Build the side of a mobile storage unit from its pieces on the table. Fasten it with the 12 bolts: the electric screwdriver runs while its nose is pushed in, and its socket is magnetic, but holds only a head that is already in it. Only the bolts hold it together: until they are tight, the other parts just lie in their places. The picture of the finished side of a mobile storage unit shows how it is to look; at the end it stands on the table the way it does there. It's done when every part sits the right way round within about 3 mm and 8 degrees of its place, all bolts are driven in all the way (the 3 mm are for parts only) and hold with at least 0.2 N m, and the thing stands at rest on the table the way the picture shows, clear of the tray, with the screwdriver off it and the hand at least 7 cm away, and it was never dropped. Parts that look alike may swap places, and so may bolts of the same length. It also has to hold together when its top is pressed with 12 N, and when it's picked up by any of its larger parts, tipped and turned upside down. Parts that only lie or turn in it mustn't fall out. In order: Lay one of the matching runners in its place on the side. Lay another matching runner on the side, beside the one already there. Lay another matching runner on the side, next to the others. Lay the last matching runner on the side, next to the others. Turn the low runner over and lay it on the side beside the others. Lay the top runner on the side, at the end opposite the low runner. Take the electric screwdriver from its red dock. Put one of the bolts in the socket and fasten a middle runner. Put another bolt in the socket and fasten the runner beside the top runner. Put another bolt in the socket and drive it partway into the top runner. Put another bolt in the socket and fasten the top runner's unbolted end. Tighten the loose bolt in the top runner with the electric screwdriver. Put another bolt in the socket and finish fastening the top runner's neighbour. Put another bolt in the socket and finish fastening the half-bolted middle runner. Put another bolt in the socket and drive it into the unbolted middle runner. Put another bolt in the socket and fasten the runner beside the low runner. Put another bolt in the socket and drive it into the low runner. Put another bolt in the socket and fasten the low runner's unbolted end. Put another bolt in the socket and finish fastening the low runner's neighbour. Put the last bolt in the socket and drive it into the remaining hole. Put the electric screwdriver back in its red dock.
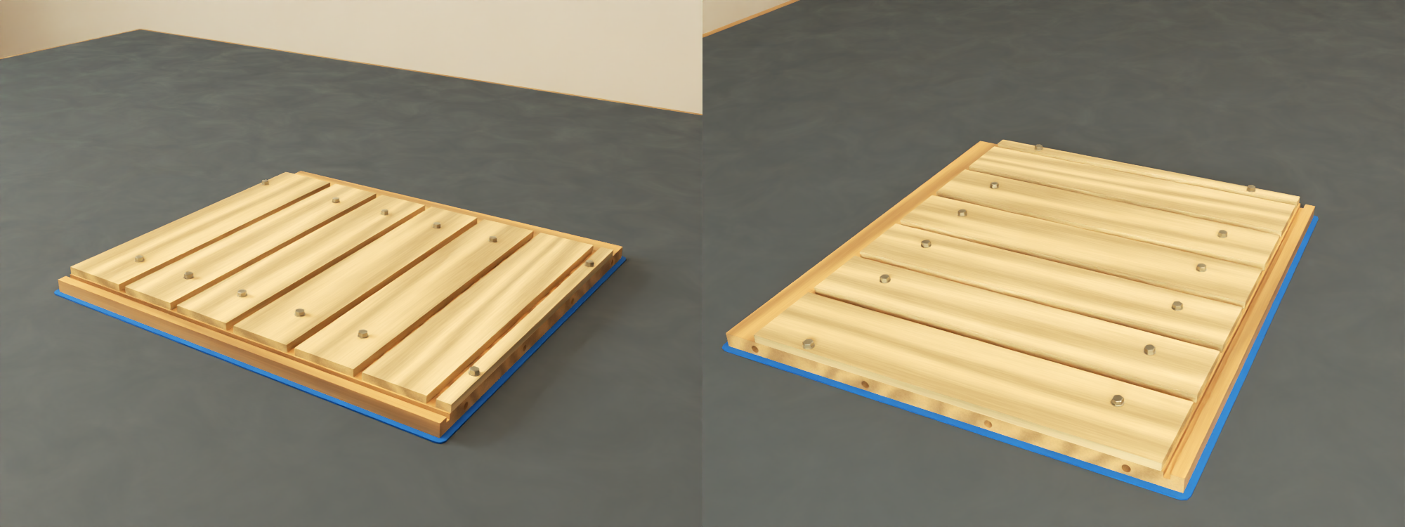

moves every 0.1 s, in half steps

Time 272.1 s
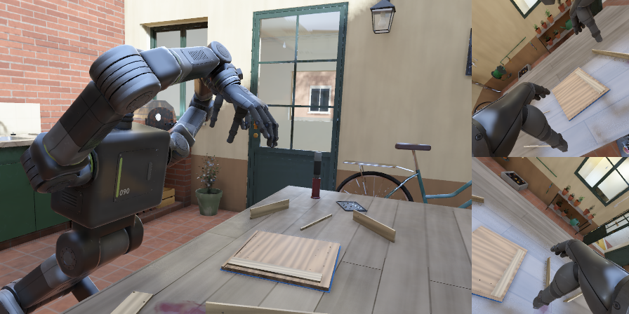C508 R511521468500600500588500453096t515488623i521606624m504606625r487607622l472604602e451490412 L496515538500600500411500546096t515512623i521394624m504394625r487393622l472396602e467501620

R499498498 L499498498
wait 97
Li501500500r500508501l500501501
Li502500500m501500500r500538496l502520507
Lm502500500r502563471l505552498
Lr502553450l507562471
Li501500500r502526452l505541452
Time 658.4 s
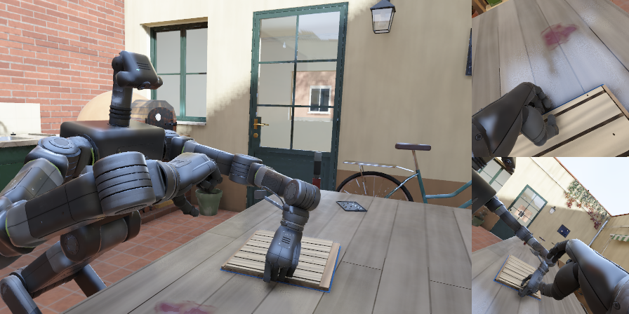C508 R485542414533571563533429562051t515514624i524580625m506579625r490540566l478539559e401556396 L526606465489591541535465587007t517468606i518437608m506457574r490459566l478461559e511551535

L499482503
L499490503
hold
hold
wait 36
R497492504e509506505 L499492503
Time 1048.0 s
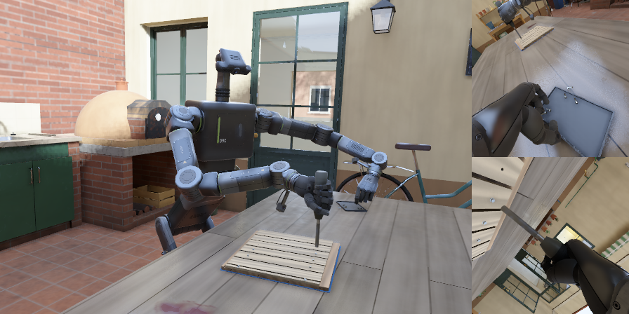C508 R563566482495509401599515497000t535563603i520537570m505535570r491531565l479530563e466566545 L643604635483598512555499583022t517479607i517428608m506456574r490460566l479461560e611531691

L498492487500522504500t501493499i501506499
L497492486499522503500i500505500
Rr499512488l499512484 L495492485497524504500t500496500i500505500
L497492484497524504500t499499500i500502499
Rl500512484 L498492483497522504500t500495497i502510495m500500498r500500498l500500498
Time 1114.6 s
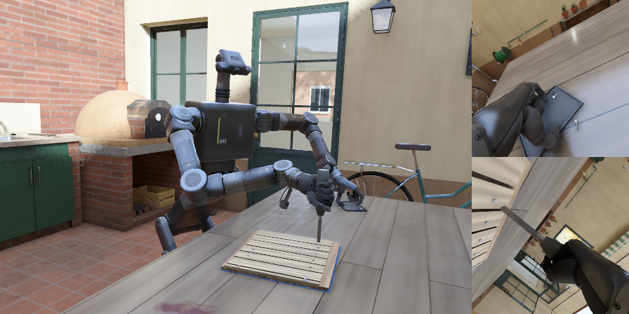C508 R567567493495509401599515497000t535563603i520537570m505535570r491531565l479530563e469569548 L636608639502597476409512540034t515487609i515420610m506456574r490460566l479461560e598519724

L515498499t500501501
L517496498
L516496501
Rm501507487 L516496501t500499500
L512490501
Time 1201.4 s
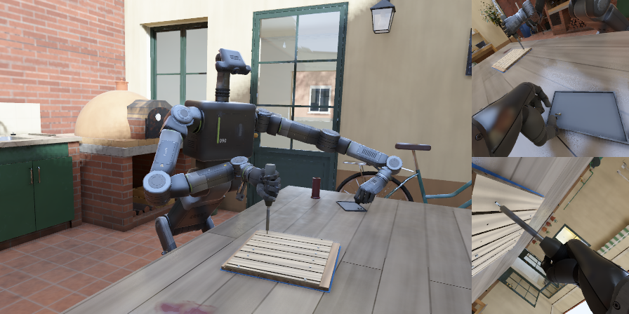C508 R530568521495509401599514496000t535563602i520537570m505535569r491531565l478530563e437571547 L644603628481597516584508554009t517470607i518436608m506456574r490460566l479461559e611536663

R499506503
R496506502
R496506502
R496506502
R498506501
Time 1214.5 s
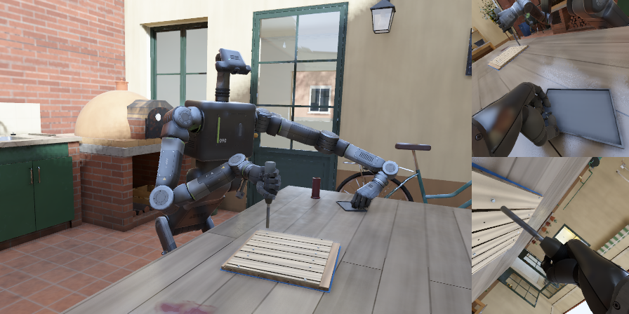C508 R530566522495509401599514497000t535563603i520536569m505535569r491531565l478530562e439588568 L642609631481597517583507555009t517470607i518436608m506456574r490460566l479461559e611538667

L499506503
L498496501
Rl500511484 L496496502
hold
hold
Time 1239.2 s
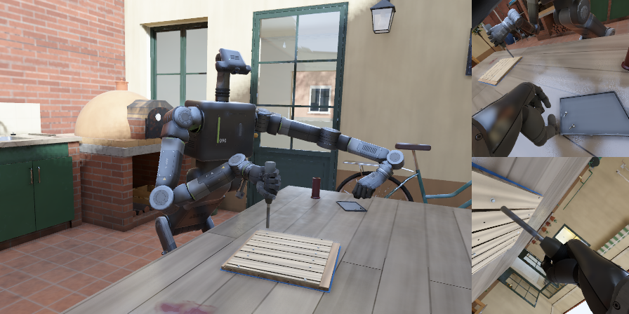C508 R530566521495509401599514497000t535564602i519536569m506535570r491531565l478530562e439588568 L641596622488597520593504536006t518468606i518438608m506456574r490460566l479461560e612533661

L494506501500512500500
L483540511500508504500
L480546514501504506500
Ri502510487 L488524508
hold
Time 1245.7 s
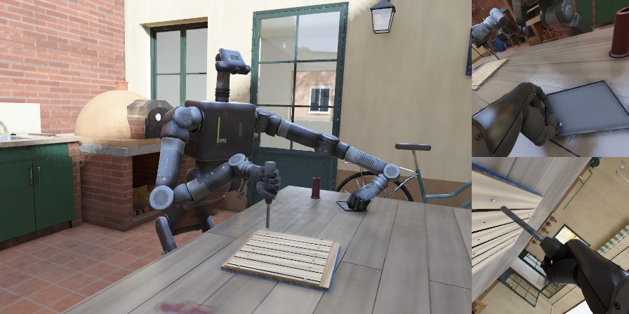C508 R530566522495509401599514497000t535564602i520536569m505535569r491531565l478530562e439588568 L638610627486597522596508526006t518468606i518438608m506456574r490460566l479461560e609540657

L500504500
Rm500507487 L498496501
Rl500511484
hold
hold
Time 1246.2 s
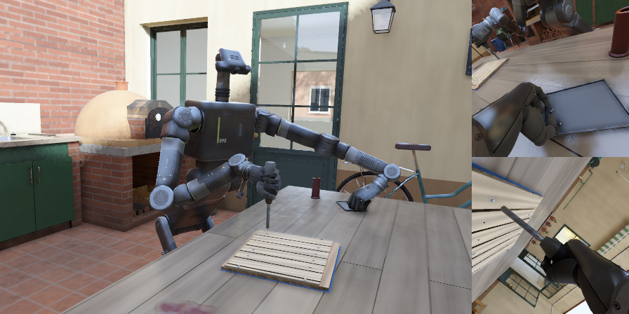C508 R530566521495509401599514497000t535564602i520536569m505535570r491531565l479530562e439588568 L639610627487597522596507526006t518468606i518438608m506456574r490460566l479461560e609540656

hold
Rm501507487
Lt499501500
L498498501t499496500i500504500
L498500501501500497500i500505500
L498502501t500496500
Lt500498500i500505500
Lt500499500i500505500
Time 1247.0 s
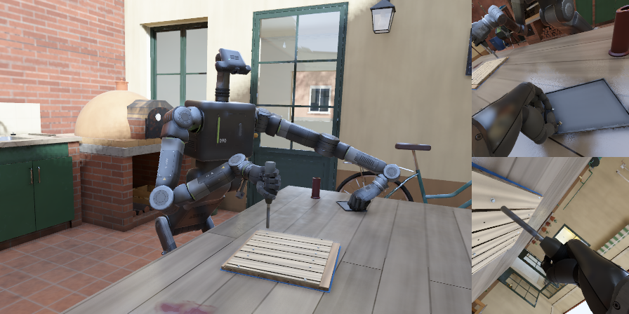C508 R530566522495509401599514497000t535564602i520536569m506535570r491531565l479530562e439588568 L639610627488597522596506526000t517464606i518442608m507456574r490460566l479461560e609540656

Lt500499501i501505500
Rm500507487l499511485 L496498500t500498501i501504500
Lt500497501
Lt500496500
Lt500496500
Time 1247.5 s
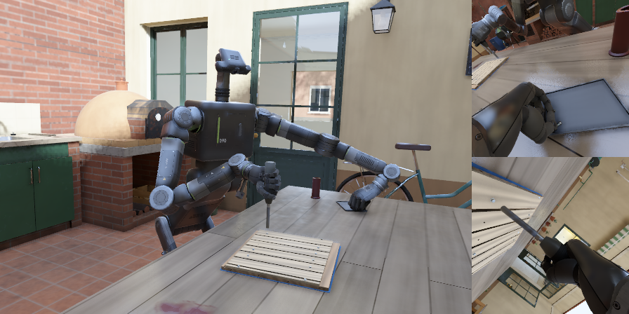C508 R530566522495509401599514497000t535564602i520536569m506535570r491531565l478530562e439588568 L639610627488597522596506526000t518461607i520448608m507456574r490460566l479461560e609540656

Lt500498498i500504497
Ri500510487 Lt501494496i501509495m500500497r500500497l500500498
Lt501490493i502513491
Lt501489493i502512492m500500497r500500497l501500497
Ri501510487 Lt501488493m500500497r500500497l501499497
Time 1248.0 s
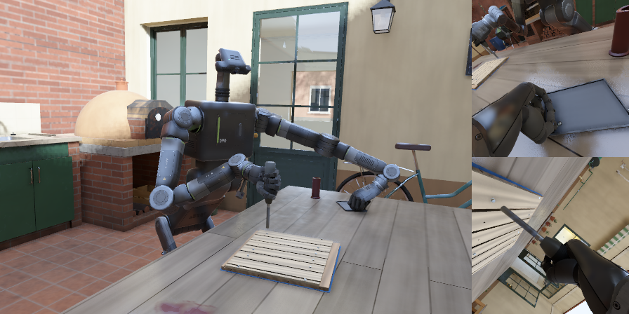C508 R530566521495509401599514497000t535564602i519536569m506535570r491531565l478530562e439588568 L639610627488597522596506526000t518461606i521449608m507456572r490460564l479461558e609540656

Lm500500497
Lm500500497r500500497l500500498
Lm500500497r500500497l500500498
Rm500507487 Lm500500497l500500498
Lm500500497r500499497l500499498
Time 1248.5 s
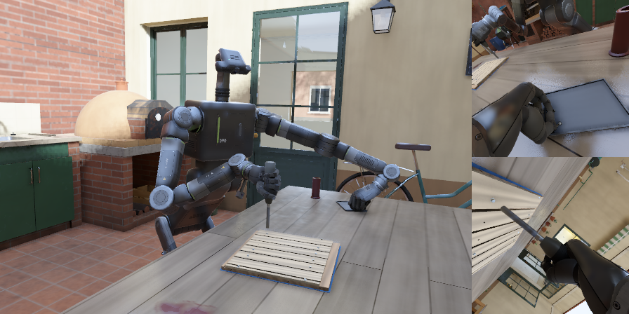C508 R530566522495509401599514497000t535564602i519536569m506535570r491531565l478530562e439588568 L639610627488597522596506526000t517461606i519449608m507456567r491460559l479460554e609540656

Lt502488493m500500497l500499498
R498490501504500498500 L496484500r499499498
R501480502506500499500 L495468498m500499498r499499499l500499499
R505478502518498496500i502510487 L491462491505490502500
R510486502531496491500 L482466477512476507500r500498499l500499499
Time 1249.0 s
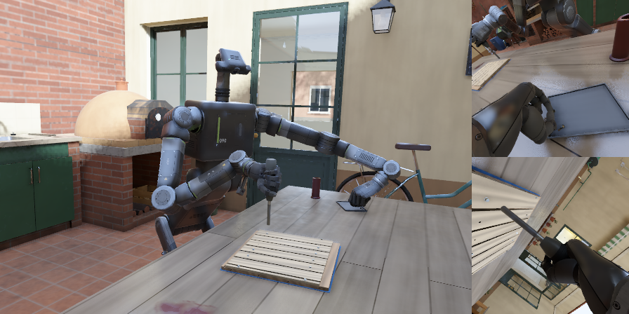C508 R531564522495512401599514497000t535564602i519536569m505535570r491531565l478530562e442587567 L638606627488597522596506527000t517461606i519449608m507455563r490459557l479459552e610538660

R513492500539496488500 L474474464521462512500
R521496501539496488500 L468482453527454514500
R530498501539494488500 L464488449532448516500
R540498500537494489500 L462488449532446516500
R548498503537496489500 L462486449531446514500
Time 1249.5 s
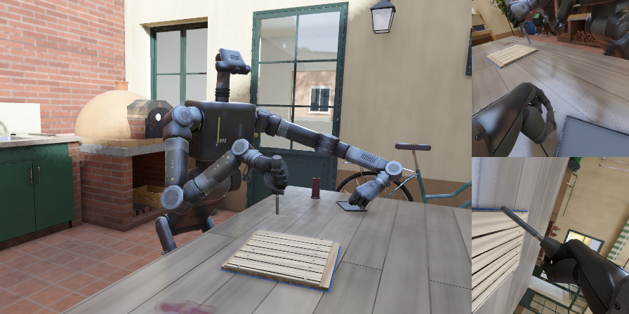C508 R537565522502543410600504504000t535564602i520536569m505535570r491531565l478530562e452586566 L630601617466587535578506562000t517461606i519449608m507455563r490457556l478458551e608540653

R554500507537496489500e556484486 L460486450529446515500
R556504506535496490500e541472469 L459486453530446516500
R559506502531494491500l500511485e532464456 L459484453532446516500e508500534
R558506501528496493500i501510487e532468465 L458484456532446516500
R556506502522498494500e529468468 L458486458529446515500
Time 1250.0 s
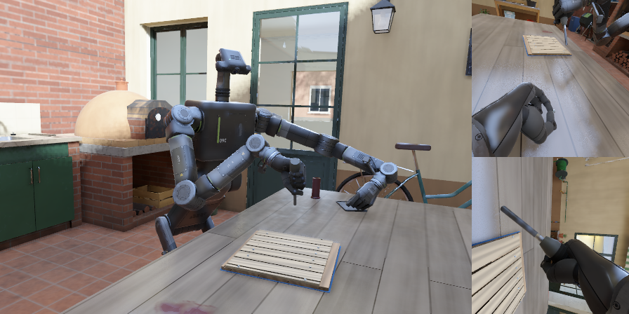C508 R554568523510569428599493507000t535564602i520536569m505535570r491531565l479530562e463579559 L618597602435569533536490593000t517461606i519449608m507455563r490457556l478458551e609541661

R559504502519498493500e525464465 L458488458529446515500
R558506501517496494500e523460460 L458486456529446515500
R558506501517496494500e524458462 L458486456532446516500
R556506502517498494500e524456466 L458486456532446516500
R555506502517498494500 L458486458530446516500
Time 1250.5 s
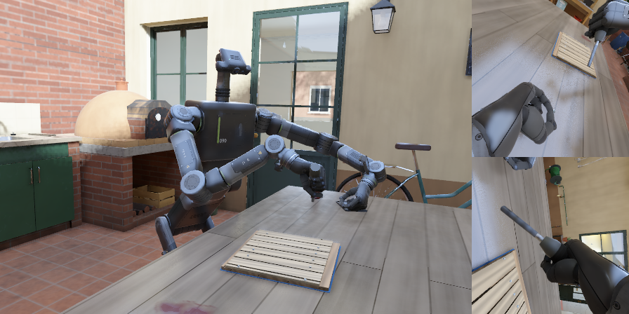C508 R571571524515578440599487508000t535564602i520536569m505535570r491531565l479530562e470569550 L607594590415551513493465593000t517461606i519449608m507455563r490457556l478458551e611540671

R555506502517496494500 L456488464529446515500
R554508505517496494500 L456486464531446514500
R553508508517498494500r498512489 L456484459532446516500
R541512511513498494500 L454484456532446516500
R526512516 L456484459529448515500
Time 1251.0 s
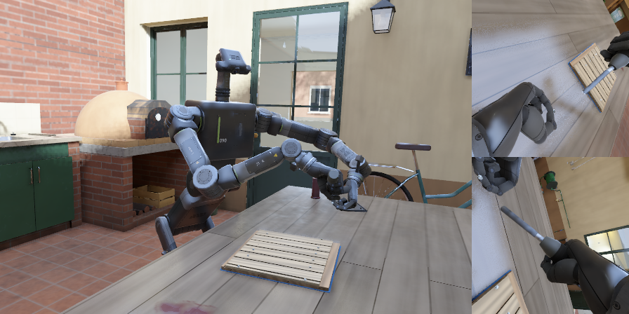C508 R584574526519585451598483507000t535564602i520536569m505535570r491531565l479530562e480565552 L597591579410540486463440571000t517461606i519449608m507455563r490457556l478458551e612535677

R512512521 L469486473520464510500
R506512526 L486492489509484505500
R503512525
R505510524l499511485
R503504516
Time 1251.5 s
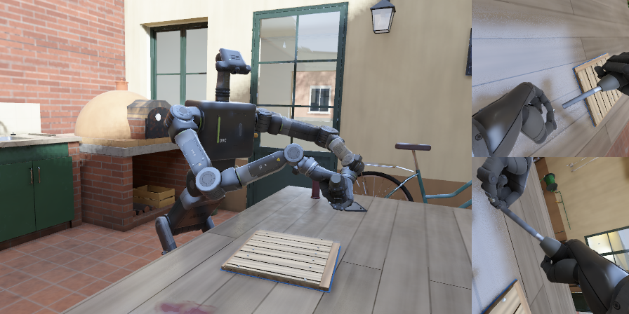C508 R588578532520585452598481508000t535564602i520536569m505535570r491531565l479530562e482568556 L592589574412538472453430554000t517461606i519449608m507455563r490457556l478458551e613533677

L496498500t503489493
hold
R496496502
hold
Rr499512489
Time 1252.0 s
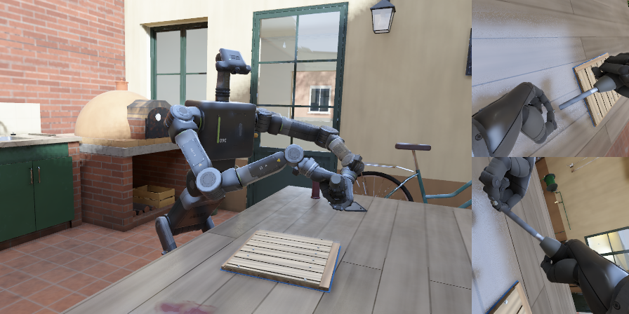C508 R589579533520585452598481508000t535564602i520536569m505535570r491531565l478530562e482568556 L592589574412538472453430554000t518461606i519449608m507455563r490457556l478458551e613533677

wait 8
Li503512491
hold
hold
hold
hold
hold
Lt502489493
hold
hold
hold
hold
hold
R496500506
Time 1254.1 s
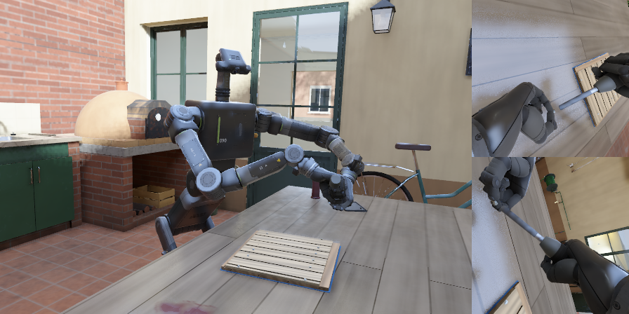C508 R589579533520585452598481508000t535564602i520536569m505535570r491531565l478530562e482568556 L592589574412538472453430554000t518461606i519449608m507455563r490457556l478458551e613533677

R496502511
R498504514
R499500512i501510488 L498496501
hold
R496496502
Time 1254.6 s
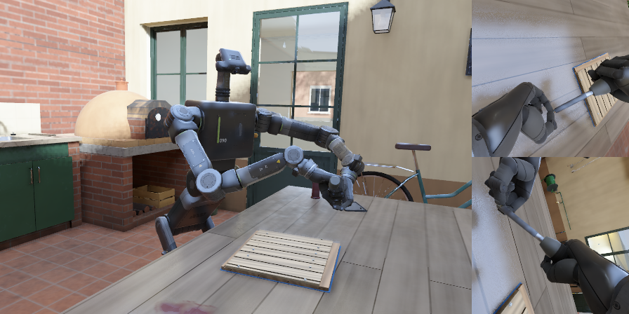C508 R589580535520585452598481508000t535564602i520537569m505535570r491531565l478530562e482569557 L592589574412538472453430554000t518461606i519449608m507455563r490457556l478458551e613533677

R496496502501500502500
hold
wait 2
R497494499i501510487
R500492496l500511485
hold
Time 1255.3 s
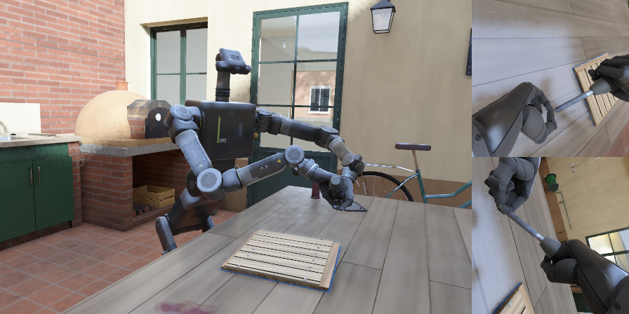C508 R589580535519586452598482508000t535564602i520537569m505535570r491531565l478530562e482569557 L592589574412538472453430554000t518461606i519449608m507455563r490457556l478458551e613533677

hold
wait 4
R498500505
R498504510
R499504512
R499502512
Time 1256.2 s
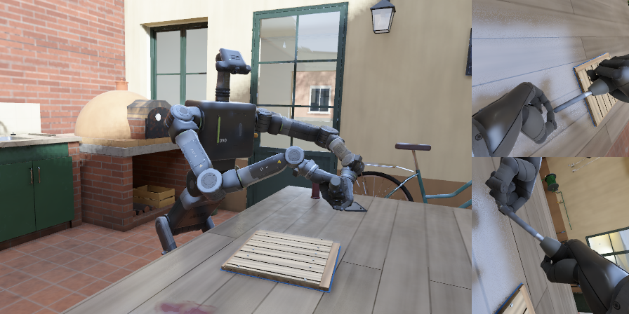C508 R589581535520586452598482507000t535564602i520537569m505535570r491531565l479530562e483569558 L592589574412538472453430554000t518461606i519449608m507455563r490457556l478458551e613533677

R501502511
R501504511
Lt502489494
R498502510
R497502508
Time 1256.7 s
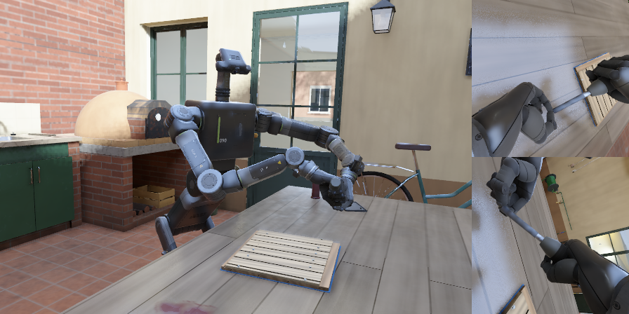C508 R589582536520586453598482508000t535564602i520537569m505535570r491531565l479530562e483570558 L593590575412538472453430554000t517461606i519449608m507455563r490457556l478458551e613533677

hold
R498502510
hold
R498502510
R500502509
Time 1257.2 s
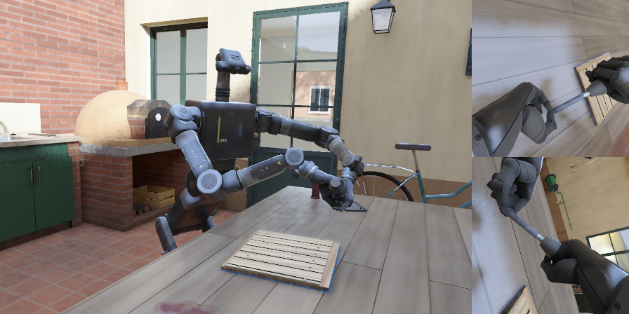C508 R589582537520586453598481507000t535564602i520537569m505535570r491531565l479530562e483570559 L593590575412538472453430554000t517461606i519449608m507455563r490457556l478458551e613533677

R499504512l499511485
R499504512
R499504512
hold
R498498505
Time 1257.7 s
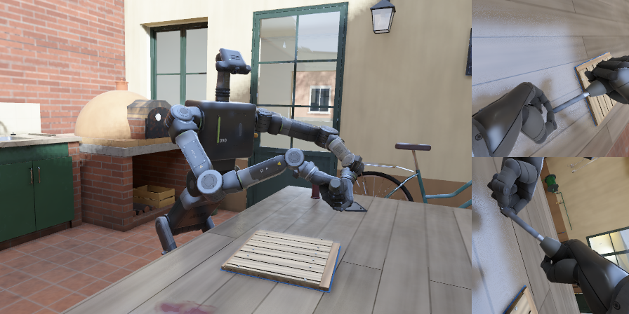C508 R590583537520586453598481507000t535564602i520537569m505535570r491531565l478530562e483570559 L593590575412538472453430554000t517461606i519449608m507455563r490457556l478458551e613533677

R496492497
R496488495
R496490497
R497492499
R496494502
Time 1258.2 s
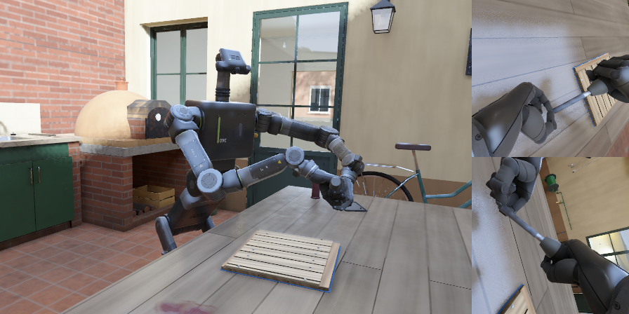C508 R589581536520586453598482508000t535564602i520537569m505535570r491531565l478530562e483569558 L592589574412538472453430554000t517461606i519449608m507455563r490457556l478458551e613533677

hold
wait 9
Lt501491495i502510493
R498494501 Lt500496498i501504497
R497494499 Lt500501500i500499500
R496490495l500511484
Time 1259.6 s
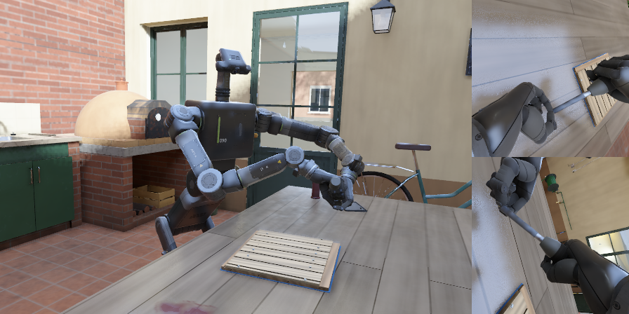C508 R589581536520586452598482508000t535564602i520537569m505535570r491531565l478530562e483569558 L592589574412538472453430554000t517461606i519449608m507455563r490457556l478458551e613533677

R496486491 Lt500503500i499498500
R492484484 Lt500503500i499497500
R490484478i502510486 L497500504t500502500i500498500
R477480476494502501500 L508508521497504495500t500506500i499492500m500500502r500502502l500501501e501496511
R461474474484502503500 L522514541495512489500t500506501i499491500m500501507r500502506l501502505
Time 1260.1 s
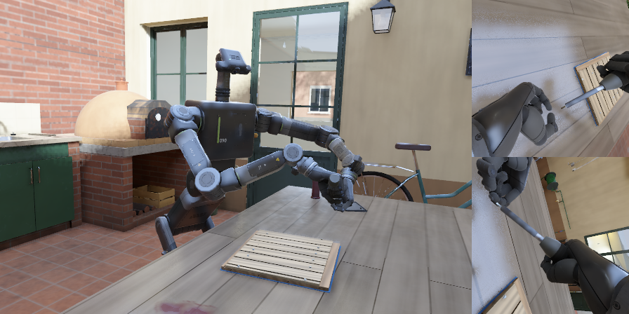C508 R586577530519584449598483508000t536563602i520536569m505535570r491531565l479530562e481568555 L594591577412540474453432556003t517467606i518442608m507455564r490458557l478459551e613532678

R435474476475502508500 L541512553488524479500t500504500m500502508r500500505l500501504
R414478475465504510500 L559510558481534469500m500501507r500501503l501502504
R405482475461506512500e431508471 L568508563476540465500m500500505r500500502l501502503
R404480471460506513500i501510487 L570508566476542465500r500500502
R406480470460506513500 L572508570475542463500r500500502l500500502
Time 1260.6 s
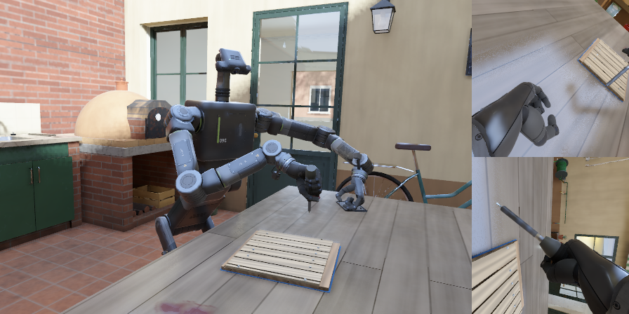C508 R564572523510564424600494508000t536563602i520536569m505535570r491531565l479530562e466570549 L611594593420560492460457581007t517469606i518437608m507457574r490459563l479462557e612533686

R411480472460506513500l499511485 L569510569475542463500r500500502
R409478473459508511500 L570510571477542462500r500500502l500500501e497496521
R407478474459508511500 L564510567478542464500r500500502l500500501
R404480471460506513500 L568508567477542462500
R408484471460506513500 L567508565475542463500r500501501l500499501
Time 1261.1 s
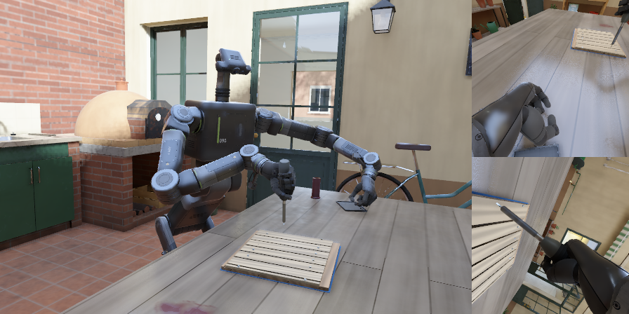C508 R542566516501535406600506503000t536563602i520536569m505535570r491531565l478530562e445569544 L628598610441581502482484597007t517469606i518437608m507457574r490459565l479462559e611533692

R415486472460506513500 L566508568475542463500
R427490478463506511500 L563512570477542462500
R449502487477504507500 L561512570477542462500
R471518496e470496503 L558510565478542464500e498500501
R487516500498502501500 L536506542485528478500
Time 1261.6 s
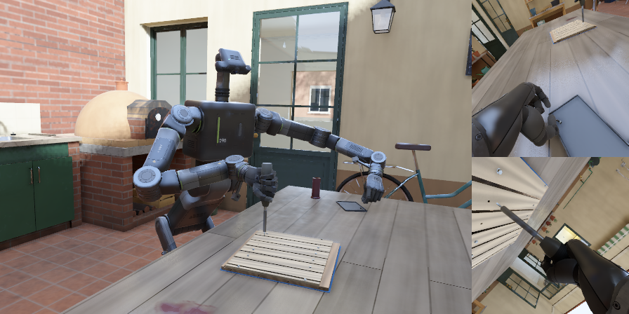C508 R526566511496510401599514498000t536563602i520536569m505535570r491531565l478530562e430567545 L648602629473596499520506598007t517469606i518437608m507457574r490460566l479461560e610534695

L514500515
L498498501499502498500
L497496499501500497500
hold
Ri501510487
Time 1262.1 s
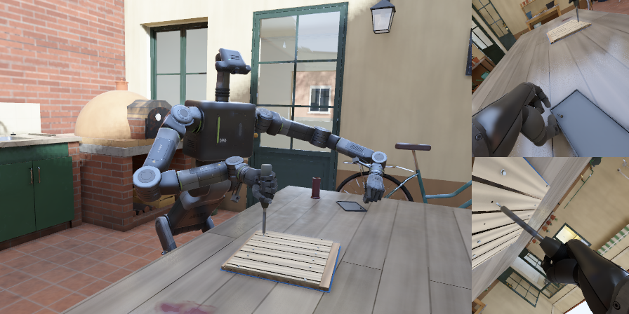C508 R526566511496509401599514497000t536563602i520536569m505535570r491531565l478530562e429567545 L649602630475597499522507597007t517469606i518437608m507457574r490460566l479461560e610534695

R497498499504500498500
hold
Rl500511485
R498496501
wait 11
Rl499511485
R496498500
